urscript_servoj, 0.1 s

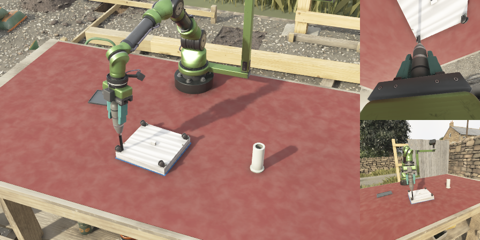R joints 0 38 -11 68 -18 80 -12, 540 -74 175, 13 -5 -99, 35 94 -1, 39. Camera 1655 613 1116, -74 -31 -60, -37 93 -2
servoj([0.0071, 0.6597, -0.1935, 1.1833, -0.3080, 1.3910, -0.2177])
rq_move(148)

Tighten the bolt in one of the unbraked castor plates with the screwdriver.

servoj([0.0067, 0.6466, -0.1981, 1.1500, -0.3297, 1.4496, -0.2399])
rq_move(175)
